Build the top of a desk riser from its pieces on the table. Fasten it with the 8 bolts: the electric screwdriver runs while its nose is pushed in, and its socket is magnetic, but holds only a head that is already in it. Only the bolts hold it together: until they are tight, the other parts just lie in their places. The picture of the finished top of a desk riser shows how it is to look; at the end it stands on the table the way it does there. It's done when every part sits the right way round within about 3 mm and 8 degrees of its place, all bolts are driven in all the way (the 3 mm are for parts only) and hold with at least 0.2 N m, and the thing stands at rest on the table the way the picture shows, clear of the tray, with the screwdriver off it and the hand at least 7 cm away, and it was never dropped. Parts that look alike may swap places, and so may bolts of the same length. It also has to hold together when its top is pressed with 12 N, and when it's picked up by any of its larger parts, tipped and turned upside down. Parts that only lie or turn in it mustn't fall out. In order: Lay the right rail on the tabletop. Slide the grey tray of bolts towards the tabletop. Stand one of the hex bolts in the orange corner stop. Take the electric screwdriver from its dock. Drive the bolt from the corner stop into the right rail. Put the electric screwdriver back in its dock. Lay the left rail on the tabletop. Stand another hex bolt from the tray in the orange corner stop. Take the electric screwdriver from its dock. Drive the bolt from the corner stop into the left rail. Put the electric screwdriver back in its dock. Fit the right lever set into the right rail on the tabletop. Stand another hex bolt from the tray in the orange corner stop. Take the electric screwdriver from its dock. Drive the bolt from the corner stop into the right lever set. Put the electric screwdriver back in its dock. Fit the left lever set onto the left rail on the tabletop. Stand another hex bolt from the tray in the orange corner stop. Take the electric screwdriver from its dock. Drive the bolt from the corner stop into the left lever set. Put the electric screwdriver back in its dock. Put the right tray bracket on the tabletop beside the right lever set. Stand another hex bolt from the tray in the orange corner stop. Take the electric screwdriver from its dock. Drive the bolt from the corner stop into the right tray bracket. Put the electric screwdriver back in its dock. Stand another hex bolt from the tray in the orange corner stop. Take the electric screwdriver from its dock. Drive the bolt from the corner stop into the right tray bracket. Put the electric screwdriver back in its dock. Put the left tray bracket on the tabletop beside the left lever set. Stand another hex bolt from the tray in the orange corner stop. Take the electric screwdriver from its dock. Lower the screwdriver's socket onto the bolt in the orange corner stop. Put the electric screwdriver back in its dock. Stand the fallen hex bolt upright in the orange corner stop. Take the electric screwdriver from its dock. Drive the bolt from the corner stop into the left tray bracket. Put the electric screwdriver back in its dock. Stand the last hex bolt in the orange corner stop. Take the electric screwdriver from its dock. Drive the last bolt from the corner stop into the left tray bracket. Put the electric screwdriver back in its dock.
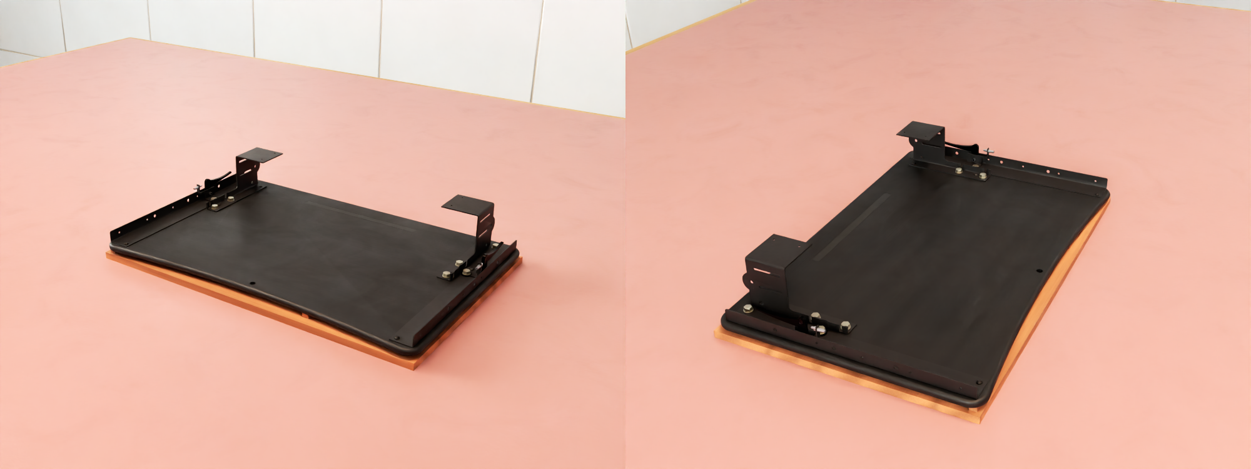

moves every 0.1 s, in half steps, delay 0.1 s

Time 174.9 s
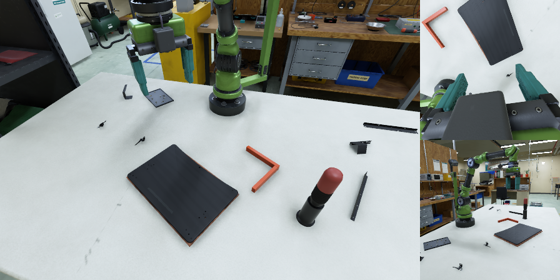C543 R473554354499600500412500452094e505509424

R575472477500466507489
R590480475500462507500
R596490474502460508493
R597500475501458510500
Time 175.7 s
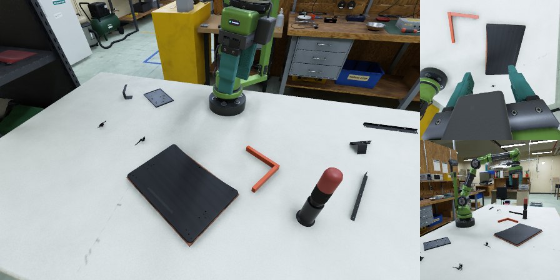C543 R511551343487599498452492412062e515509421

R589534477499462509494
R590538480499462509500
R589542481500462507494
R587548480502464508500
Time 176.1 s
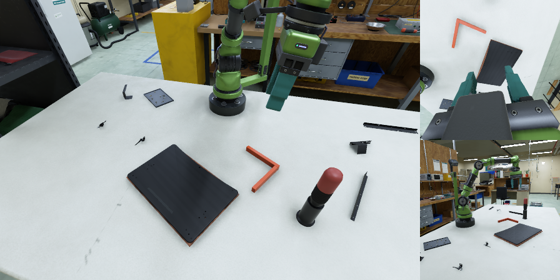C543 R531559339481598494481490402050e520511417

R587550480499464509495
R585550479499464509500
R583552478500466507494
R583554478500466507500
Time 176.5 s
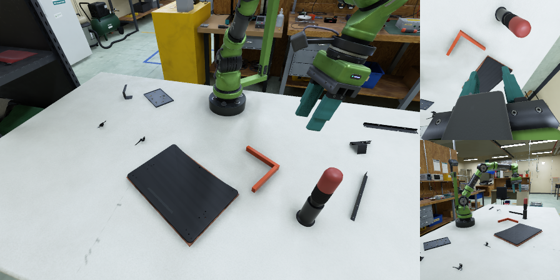C543 R550570334476596489509491401039e527515411

R584554481499466509494
R581556482499466509500
R578560484500468507497
R577564486500470507500
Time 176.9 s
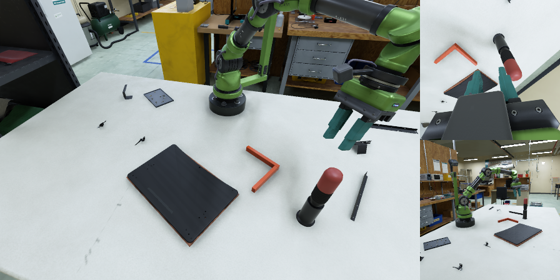C543 R569582330474595483535493407030e537523404

R574566486498470508500
R571570487498472508500
R570572489499472506500
R568576488499472506500
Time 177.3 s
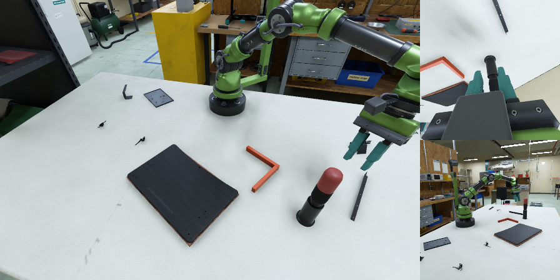C543 R585597327472593476555495417030e547533399

R567574487499472506500
R566570488500474507500
R559564491499478506500
R548558494499482506500
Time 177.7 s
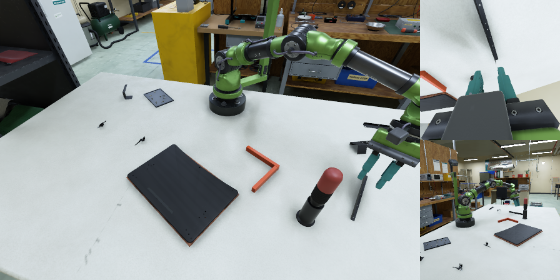C543 R600613325472592471571499430030e559548395

R535550496498486503500
R520542498499492502500
R508530498500496500500
R501514498
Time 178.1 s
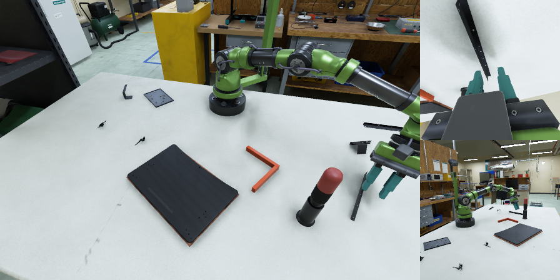C543 R606624324473591468577500436030e565559395

hold
hold
R500500500
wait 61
R500500500500500500470
hold
hold
hold
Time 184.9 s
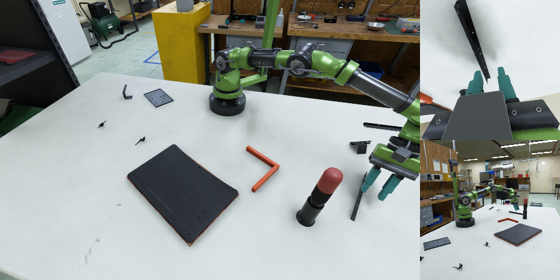C543 R606625324473591467577500436030e565560395

hold
hold
hold
hold
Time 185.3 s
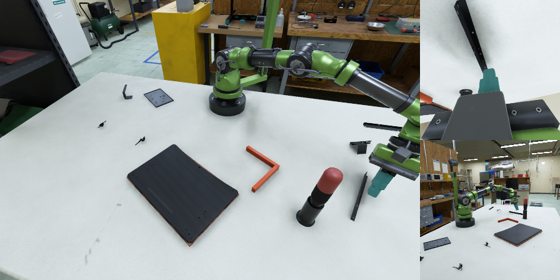C543 R606625324473591467577500436000e565560395

R500504500
R500512500
R499520502
R499522502
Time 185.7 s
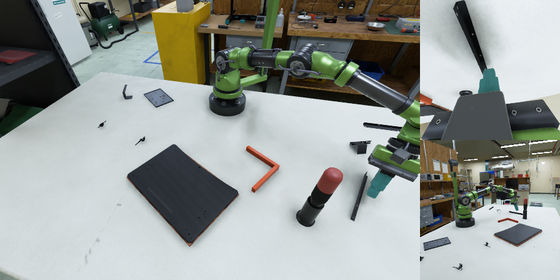C543 R606627324473591467577500436000e565560395

R498520503
R495516504
R492510505
R492504505
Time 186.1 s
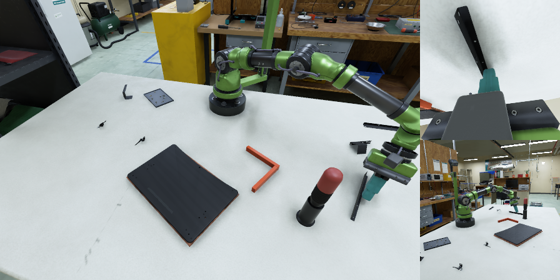C543 R605631325473591467577500436000e565560394

R491500506
R490498508
R493496508
R498488503
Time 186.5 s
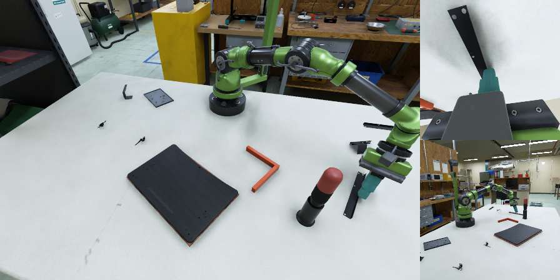C543 R603631327473591467577500436000e563556394

R500478500
R501476498
R500480500
R500488500
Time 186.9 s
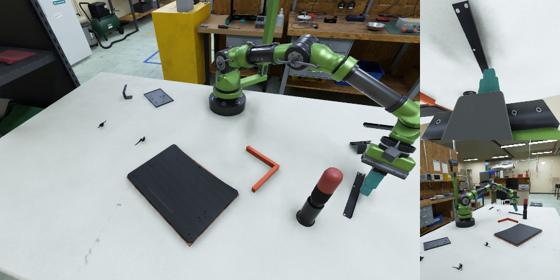C543 R603627327473591467577500436000e562554395

hold
hold
hold
Re521494520
hold
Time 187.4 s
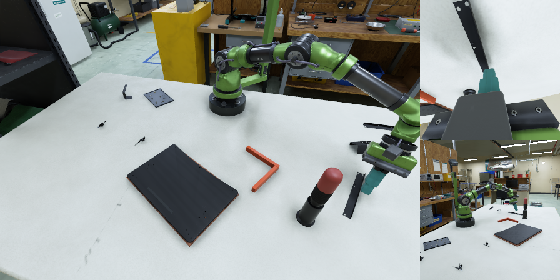C543 R603626327473591467577500436000e562554395

hold
hold
hold
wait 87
R500498500501500498514
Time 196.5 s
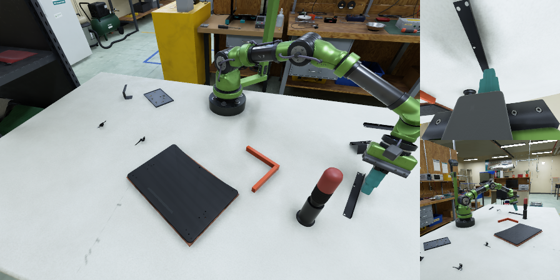C543 R603626327473591467577500436000e565553398

R498490499507500492509
R494486499518500485524
R492492498531500477500
R493502496537500471515
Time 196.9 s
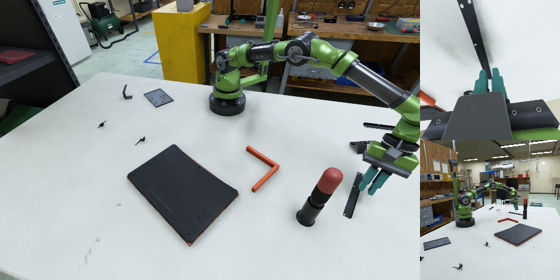C543 R603624326481595476577500436008e562552396

R492512493534500471500
R494520494526500476500
R497524498514500488500
R500522500505500496500
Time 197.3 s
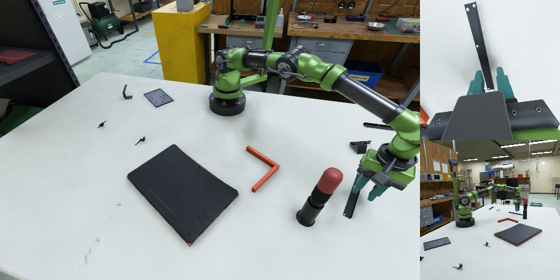C543 R601627325499600499577500436026e555559388

R502514501
hold
R500500500
hold
hold
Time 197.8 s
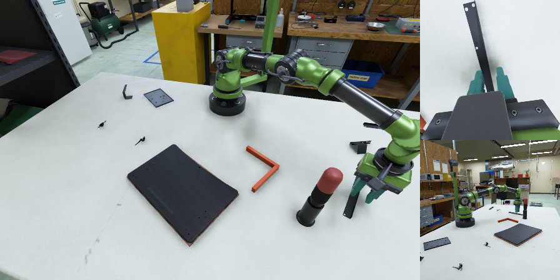C543 R601629325500600500577500436026e554561387

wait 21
R500504500500500500492
R499514502
R501522503500500500490
R502522501
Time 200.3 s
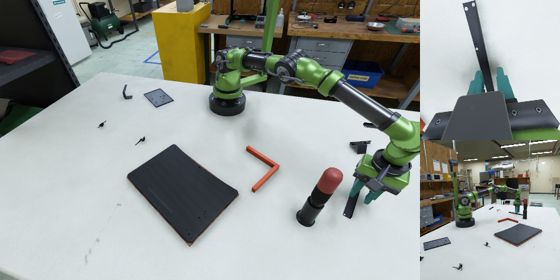C543 R601631326500600500577500437023e554561387

R500518500
R500510500
R500504500
hold
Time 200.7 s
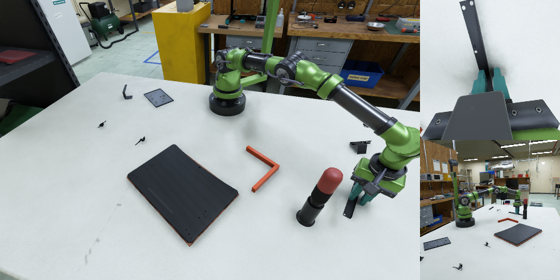C543 R601634326500600500577500436016e554562386

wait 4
R500500500500500500497
hold
hold
hold
R500500500500500500497
hold
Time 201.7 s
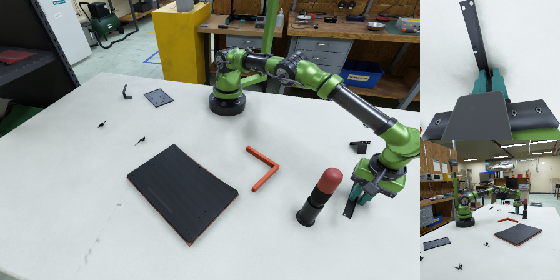C543 R601634326500600499577500436013e554562386

R500500500500500500497
hold
R500500500500500500497
hold
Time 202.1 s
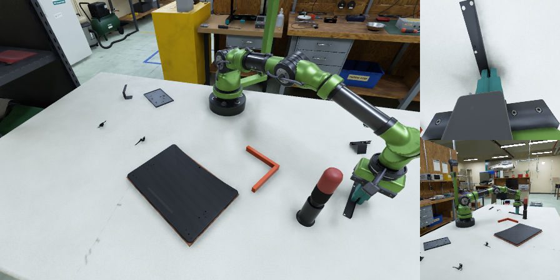C543 R601634326500600499577500436004e554562386

hold
hold
R498500499502500501500
hold
hold
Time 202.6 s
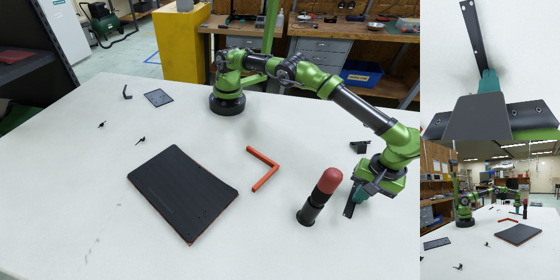C543 R601634326500600500577500436000e555563386

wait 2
Re506494506
hold
R500500500500500500517
hold
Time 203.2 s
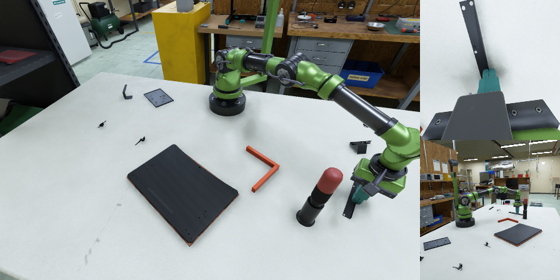C543 R601634326500600500577500436000e555563387

hold
hold
hold
hold
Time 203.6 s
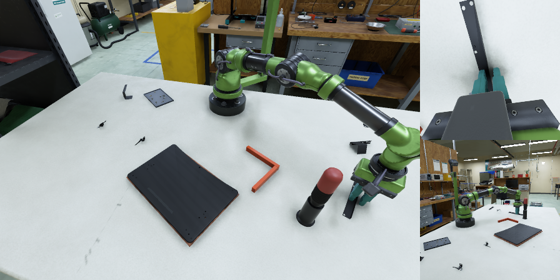C543 R601634326500600500577500436017e555563387

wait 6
R500500500500500500497
hold
hold
hold
R500500500500500500497
hold
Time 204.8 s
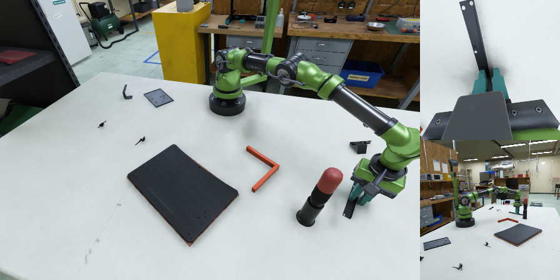C543 R601634326500600500577500436014e555563387

R500500500500500500497
hold
R500500500500500500497
hold
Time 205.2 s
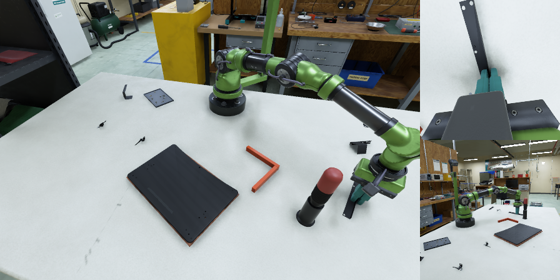C543 R601634326500600500577500436006e555563387

hold
R502500501
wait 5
Re506494506
R500498500
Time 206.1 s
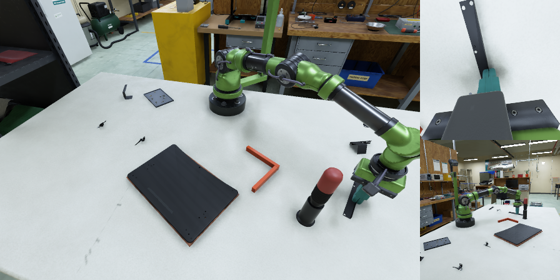C543 R601634326500600500577500436000e555563387

R500486500
R500472500
R500468500
R500472500
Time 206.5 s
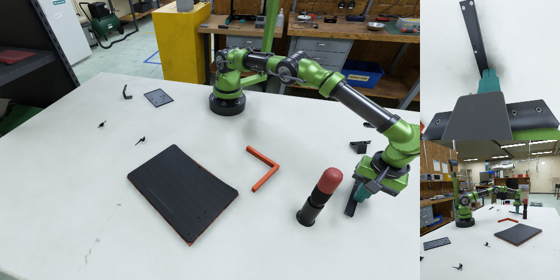C543 R601631326500600500577500436000e556561387

R500482500
hold
hold
hold
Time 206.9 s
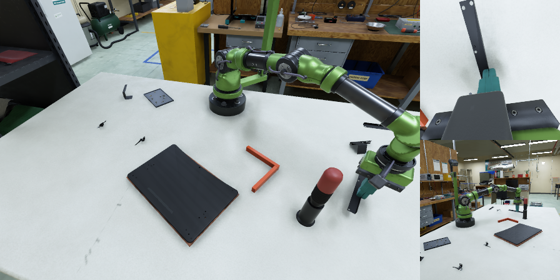C543 R601627326500600500577500436000e556560388

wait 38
R497490501500502500500
R495470501500506500500
R489446503501514498500
R484424504501522498500
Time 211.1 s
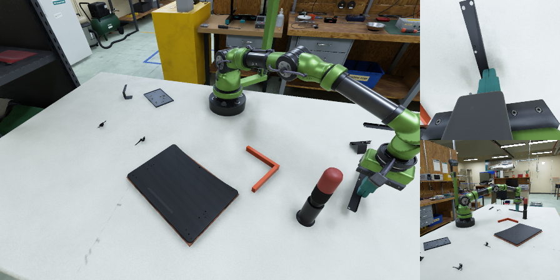C543 R601624326500600500576500435000e555558388

R478410505503530499500
R475406506504534500500
R470406503504536500500
R466406503503538499500
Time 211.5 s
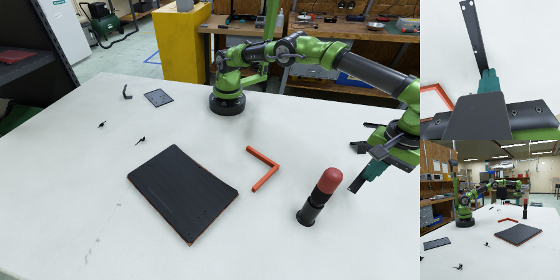C543 R596606327501600502560501420000e552549390

R458410500503544499500
R450414498504548498500
R441424497504552498500
R429434494505556499500
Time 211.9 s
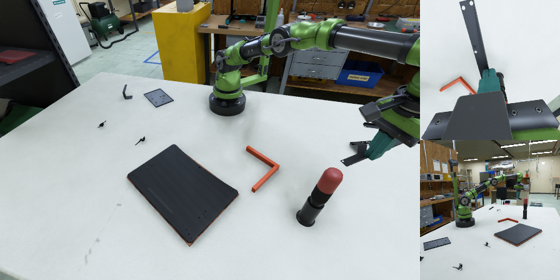C543 R587586327503600503531502405000e548543391

R421446492505558496500
R414458492504560498500
R408468493504560498500
R406478492504558498500
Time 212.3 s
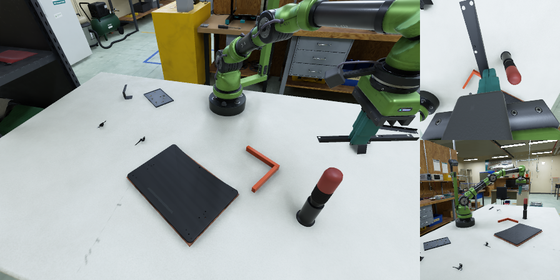C543 R570573325507600504487505401000e538535393

R405486494503556499500
R402492496501554498500e463462527
R398496501501552498500
R398504506503552499500
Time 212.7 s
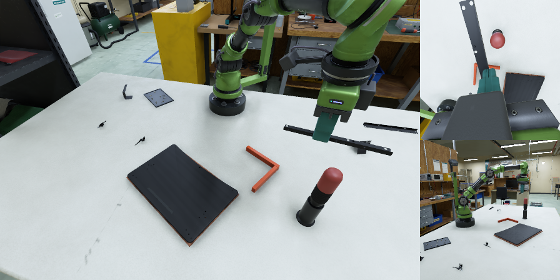C543 R549570324510599502446507416000e529526398

R400510510503552499500
R403512513502550501500
R404516516502546501500
R402522518502546501500
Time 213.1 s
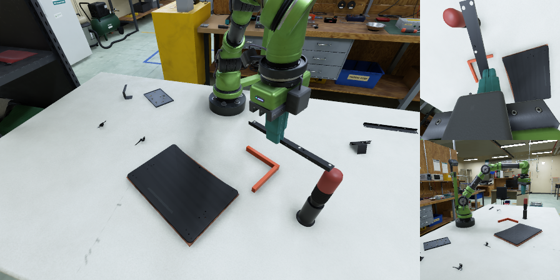C543 R526571326511599500418509444000e521520404

R403526521502546501500
R407532523502542501500
R412534526503542502500
R416536533503542502500
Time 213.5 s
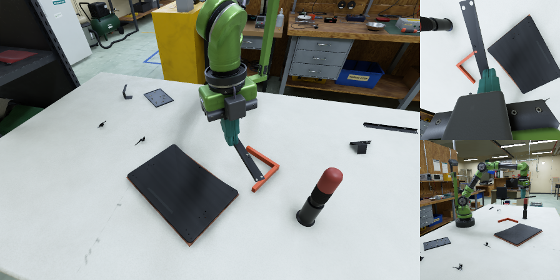C543 R505577330510599497404509475000e516516408

R418536542502540504500
R419540544502538504500
R423546547503538502500
R427552547503536502500
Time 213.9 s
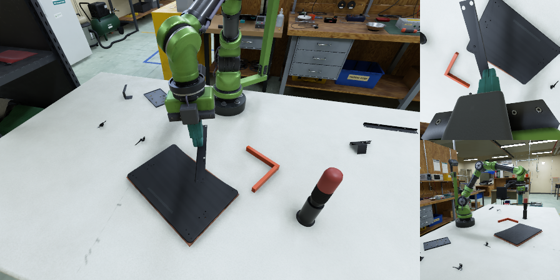C543 R487586339507600496400508506000e512514411

R433556548502534504500
R437558550502534504500
R437558553502532504500
R438558556504532505500
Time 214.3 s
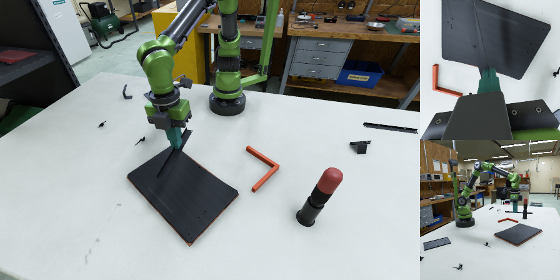C543 R472598349505600497406505533000e509514413

R441560555505532503500
R442562554503530502500
R446558551502528504500
R453550546504526505500
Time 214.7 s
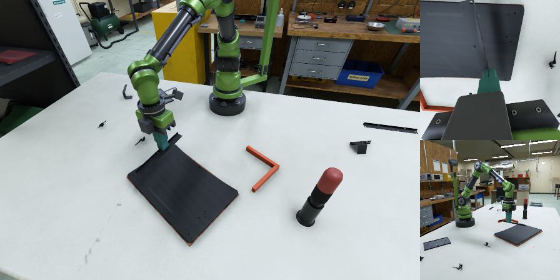C543 R458611361502600499416502555000e505516410

R465544538502522504500
R474538527501516503500
R481534519502510501500
R492532509
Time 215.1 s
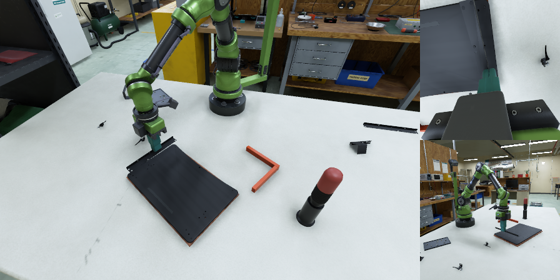C543 R450622370499600501427499568000e501519407

R498526503500502500500
R500514500
R500504500
hold
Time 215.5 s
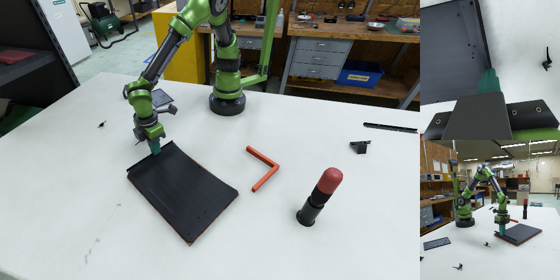C543 R448627371499600501428499570000e499521405

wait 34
R500502500
R500506500
R499508502
R499508502
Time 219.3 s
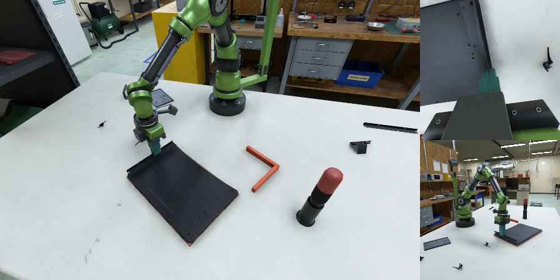C543 R449628371499600501428499570000e499521405

R500508500499500502500
R500504500
hold
hold
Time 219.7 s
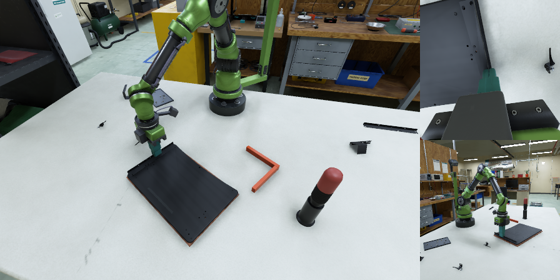C543 R448629371499600501428498570000e499521404

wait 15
R502500501
hold
R502502501
R500504500
R500506500
R500506500
